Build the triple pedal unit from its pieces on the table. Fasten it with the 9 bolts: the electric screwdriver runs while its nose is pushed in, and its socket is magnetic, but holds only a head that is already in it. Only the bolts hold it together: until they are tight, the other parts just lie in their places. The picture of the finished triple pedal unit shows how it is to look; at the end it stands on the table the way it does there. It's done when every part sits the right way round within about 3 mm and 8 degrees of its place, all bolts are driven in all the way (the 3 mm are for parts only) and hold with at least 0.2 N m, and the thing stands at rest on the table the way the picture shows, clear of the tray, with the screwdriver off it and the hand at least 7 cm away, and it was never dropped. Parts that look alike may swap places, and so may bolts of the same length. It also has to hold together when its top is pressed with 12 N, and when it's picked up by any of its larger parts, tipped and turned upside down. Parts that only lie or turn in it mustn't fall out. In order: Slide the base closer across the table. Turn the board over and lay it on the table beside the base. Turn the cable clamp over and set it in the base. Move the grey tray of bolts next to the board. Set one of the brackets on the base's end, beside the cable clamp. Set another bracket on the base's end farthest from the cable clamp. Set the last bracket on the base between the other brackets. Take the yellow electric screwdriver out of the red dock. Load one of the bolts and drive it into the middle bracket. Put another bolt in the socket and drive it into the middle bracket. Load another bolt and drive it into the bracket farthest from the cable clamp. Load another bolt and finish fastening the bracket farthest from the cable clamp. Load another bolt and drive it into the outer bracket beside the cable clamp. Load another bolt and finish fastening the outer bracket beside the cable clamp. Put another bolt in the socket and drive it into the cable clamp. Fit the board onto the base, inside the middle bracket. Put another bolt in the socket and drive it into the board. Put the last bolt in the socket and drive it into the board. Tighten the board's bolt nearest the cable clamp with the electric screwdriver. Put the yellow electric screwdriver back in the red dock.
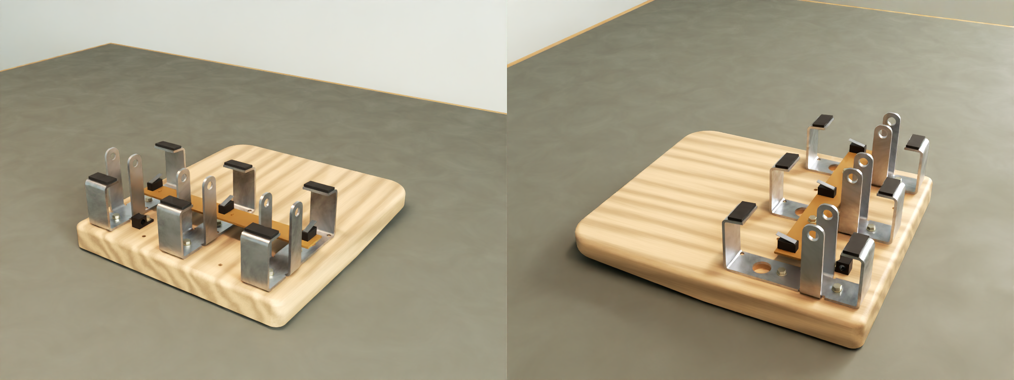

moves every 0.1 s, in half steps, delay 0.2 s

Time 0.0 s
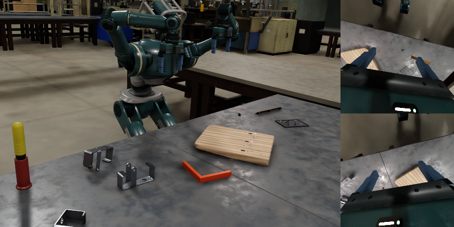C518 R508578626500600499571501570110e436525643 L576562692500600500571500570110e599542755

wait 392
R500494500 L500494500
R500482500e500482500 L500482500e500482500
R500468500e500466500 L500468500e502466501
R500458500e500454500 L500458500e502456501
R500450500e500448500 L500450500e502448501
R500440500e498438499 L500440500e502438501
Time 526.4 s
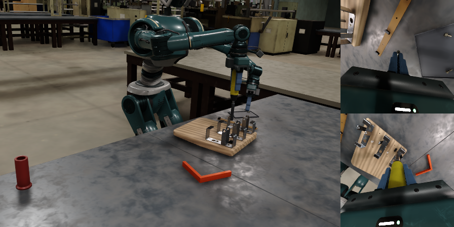C518 R576579571502600499525498403033e501541568 L615633663483588457515546588003e606571758

R545476589 L485472443476448556500
R548490595 L484470444478452560500
R550498599502500501500 L485470445480454564500
R550502599 L485470445481460566500
R547500597 L485470445483464567500
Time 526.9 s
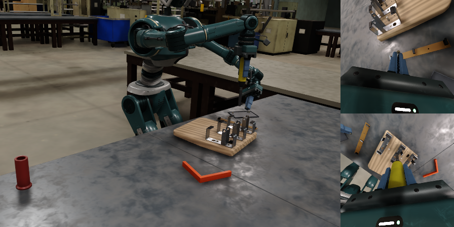C518 R588572594502600499525498403033e515536575 L611625647472564428447552567003e603578757

R545498593 L484470447484468568500
R542498589 L485472452485474567500
R539502583 L489478462487480556500
R537504576 L494484472490488541500
R529510559 L498490484495494523500
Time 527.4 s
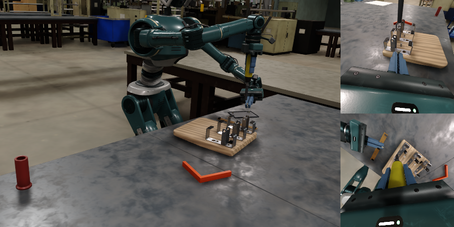C518 R600572620501600499525499403033e531535588 L607618634465531412409512540003e598589751

R518514538 L497496493499498509500
R510514518 L499500497499498502500
R505508508 L498500499
R502502501502500501500
hold
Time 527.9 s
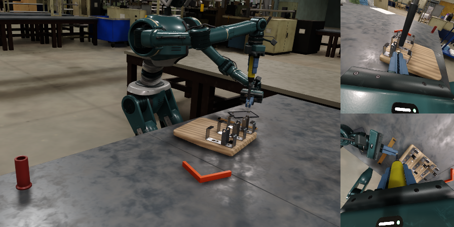C518 R606575631501600499525499403033e539536597 L606616630466523409406499535003e596593748

hold
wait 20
R502500501
R503504502
R501508503
R501512503
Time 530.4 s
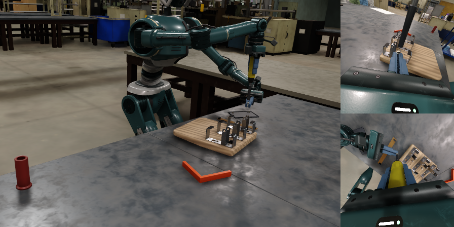C518 R606576631501600500525500403033e539536597 L606616631466523409406500535003e596593748

R500512500
R502508501
R503504499
hold
R499500502
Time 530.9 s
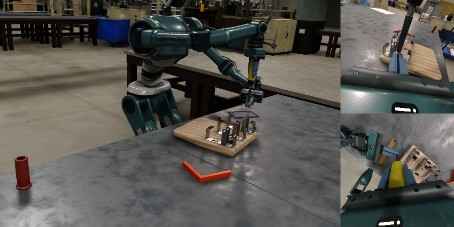C518 R607579631501600500525500403033e540537597 L606616631466523409406500535003e596593748

R496500502
R494500501
R495502497 L500498500
hold
R502502497
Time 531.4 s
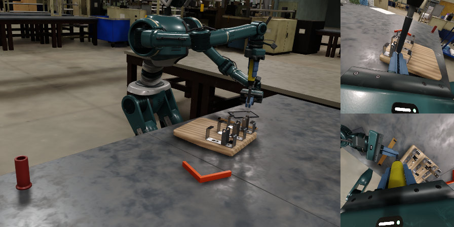C518 R607579632501600500525500403033e539538597 L606616631466523409406500535003e596593748

R503504499
R502506504
R501508506
R501510506
hold
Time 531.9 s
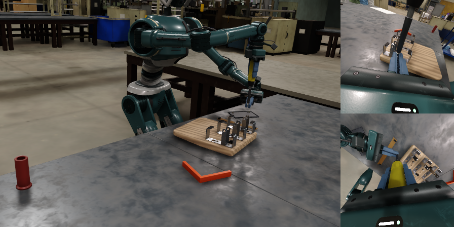C518 R607580631500600500525500403033e540538597 L606617631466523409406499535003e596593748

hold
R500500500
R498496499
R498496499
hold
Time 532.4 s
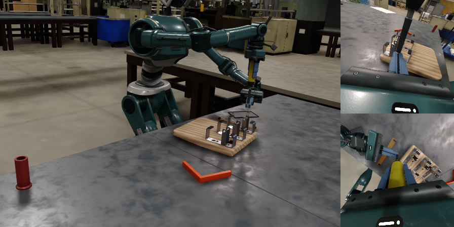C518 R607580632500600499525499403033e540538598 L606617631466524409406500535002e596592748

R501500503
hold
hold
hold
hold
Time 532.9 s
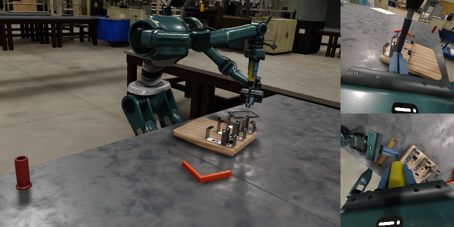C518 R607579631500600500525500403033e540538598 L606616631466523409406500535002e596593748

hold
hold
hold
hold
hold
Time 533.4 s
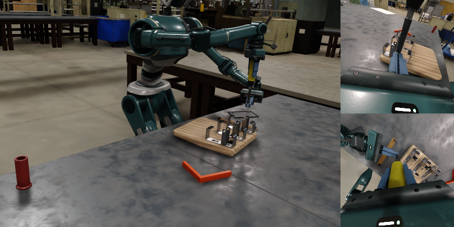C518 R607579631500600500525499403033e540538598 L606616631466523409406500535002e596593748

hold
hold
hold
hold
hold
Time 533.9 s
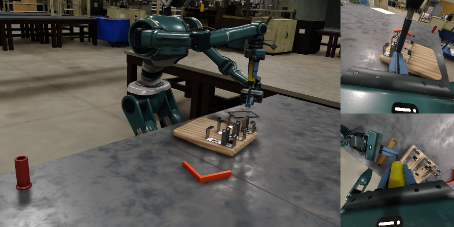C518 R607579632500600499525499403033e540538598 L606616631466523409406500535002e596593748

hold
R500498500
R500494500
R500488500
R498484499 L500500500
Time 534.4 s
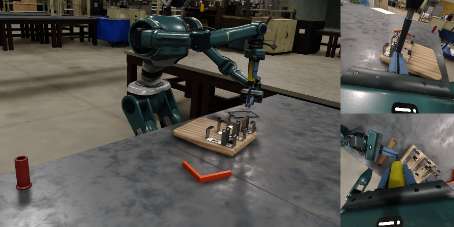C518 R607579632500600499525499403033e540538598 L606616631466523409406500535003e596593748

R498482496 L502502501499500502500
R498484496 L502500501
R498488496
hold
hold
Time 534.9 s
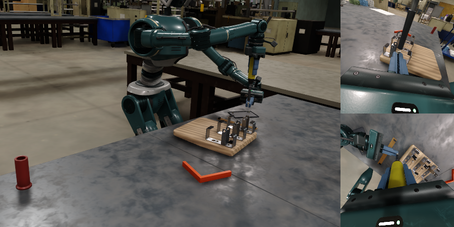C518 R606577631500600500525500403033e539536597 L606616631465522409406499535003e595593748

R500496500
hold
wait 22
R500500500
L500500500498500499500
L500500500497500501500
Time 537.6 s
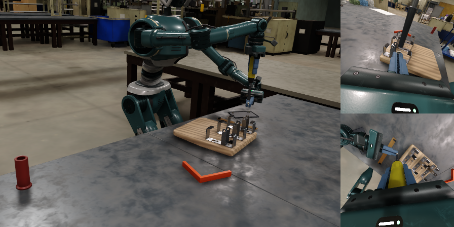C518 R606576631501600500525500403033e539536597 L606616631465522409406499535003e595593748

L500500500492500502500
L500498500485500505500
L500498500481500507500
L500498500478500508500
L500500500482500505500
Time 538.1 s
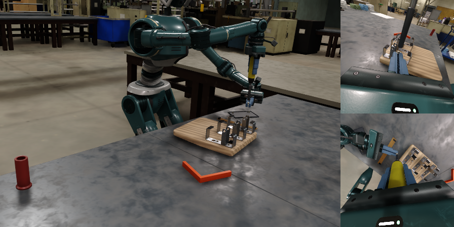C518 R606576631501600500525500403033e539536597 L606616631465518408406500535003e593596747

L498500499489500502500
hold
L498500499499500502500
hold
hold
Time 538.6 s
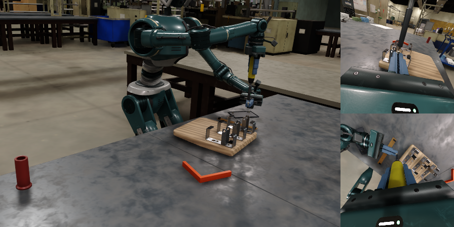C518 R606576631501600500525500403033e539536597 L606616630465503407407501535003e588601745

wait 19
R499500502
R501504503
R502508504
R504510505
R503508502 L500498500
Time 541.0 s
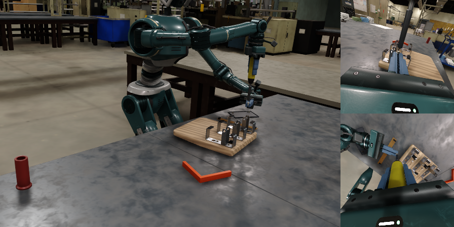C518 R606577631501600500525500403033e539536597 L606616630465502407406500535003e588601745

R502506501
R503504499
R503504499
R499502502
R497502505
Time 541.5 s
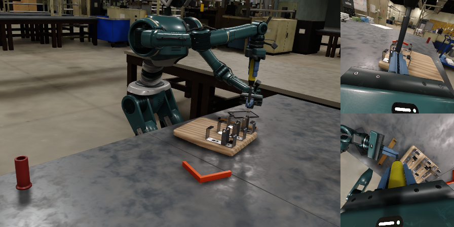C518 R607579631501600500525500403033e540537598 L606616630465502407406500535003e588601745

R496500502
R496502500500500500500
R498502496
R500502496
R501504498
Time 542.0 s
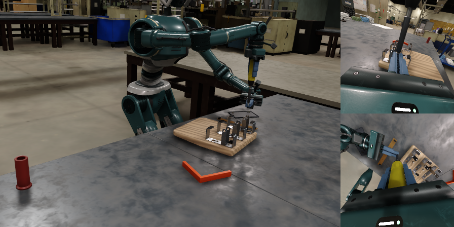C518 R607579632501600500525500403033e540538597 L606616630465503407407500535003e588601745

R501508503
R501512503
R501512503
R501510503
R501504503
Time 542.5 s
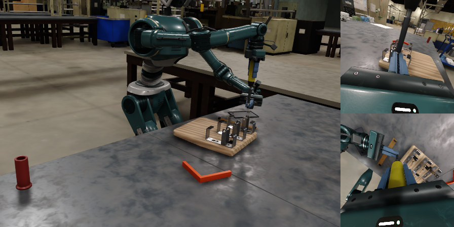C518 R607580632501600500525500403033e540538598 L606616630465503406406500535003e588601745

R500498500
R498494499
R498496499 L500496500
hold
hold
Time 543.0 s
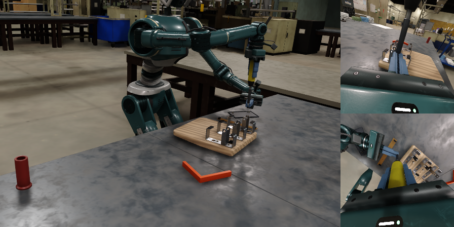C518 R607580632501600500525500403033e540538598 L606616630464503407407500536002e588601745

hold
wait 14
L500500500500500500514
L500500500500500500507
hold
hold
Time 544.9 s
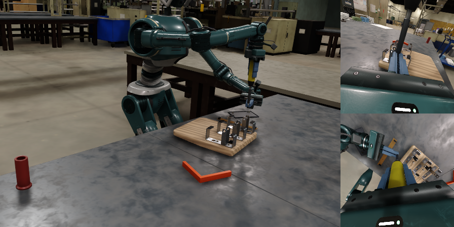C518 R607580632501600500525500403033e540538597 L606616630465503407406500535006e588601745

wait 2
R500498500 L501498503
R498496499 L505498510
R497494493 L509498520
R490492479 L514500533
R482488462 L517500544
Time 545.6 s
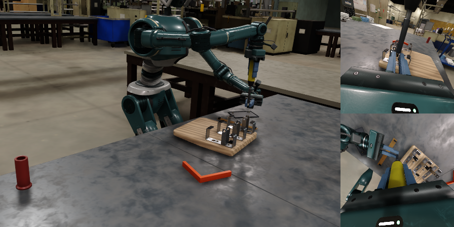C518 R607580632501600500525500403033e540538597 L606616631465503407407500535009e589601745

R470488440 L514498545
R460492422 L510500535
R454498409 L508500522
R451502406 L502500511
R449502405
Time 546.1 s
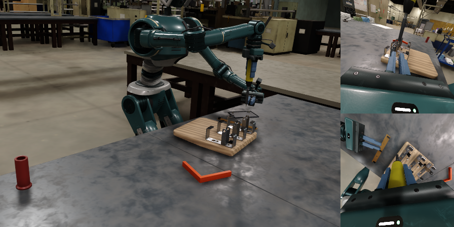C518 R601578619501600500525500403033e532538588 L610615641465503406406500535009e588599753

R449502403 L502500501e504494500
R449500403
R449500405
R453502410
R459508416
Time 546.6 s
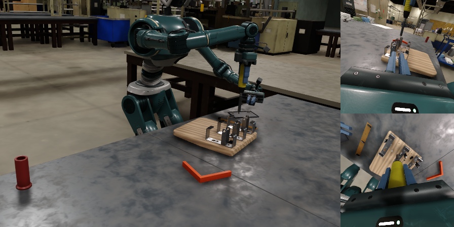C518 R589579596501600500525500403033e515539575 L611615643464503407407500536009e589598754

R469522434
R478536457
R487550475
R495558490
R499556497
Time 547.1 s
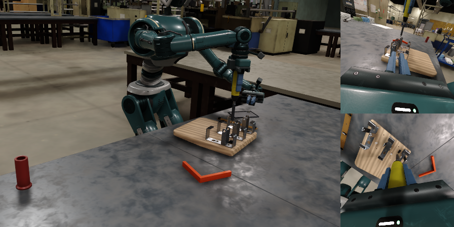C518 R577584574501600500525500403033e502542569 L611615643465503407407500535009e589598754

R498548499
R497532501
R499516502
R502504501
hold
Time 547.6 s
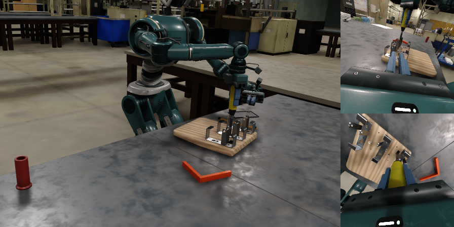C518 R576598572500600500525500403033e501548568 L611615643465503407406500535009e589598754

hold
hold
hold
hold
hold
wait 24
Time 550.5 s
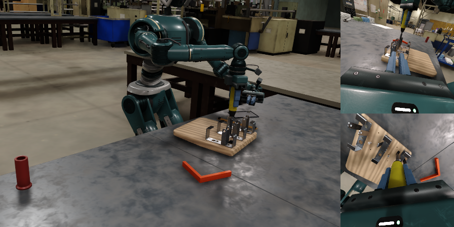C518 R577598572501600500525500403033e501548568 L611615643465503407407500535009e589598754

hold
hold
hold
hold
hold
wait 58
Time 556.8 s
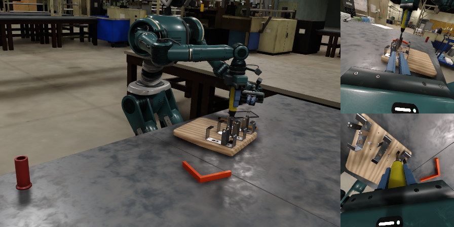C518 R577598572501600500525500403033e501548568 L611615643465503407407500535009e589598754

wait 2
R499500502
R497504501
R497510501
R497514501
R499514502
R500510500
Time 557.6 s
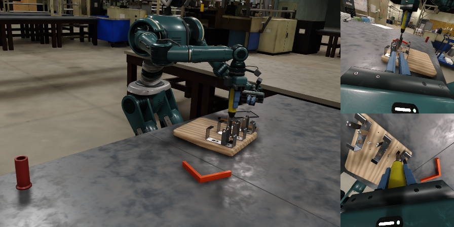C518 R576600572501600500525500403033e500549568 L611615643465503407407500535009e589598754

R500508500
R500506500
R500504500
R500504500
hold
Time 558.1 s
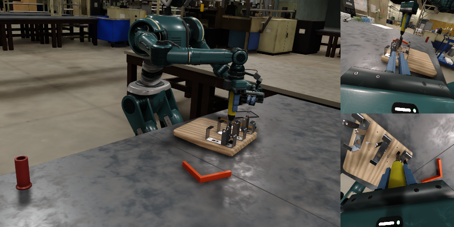C518 R576603572501600500525500403033e500550568 L611615643465503407407500535009e589598754

R500500500
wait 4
R500500500
R500502500
R500504500e500494500
R500504500
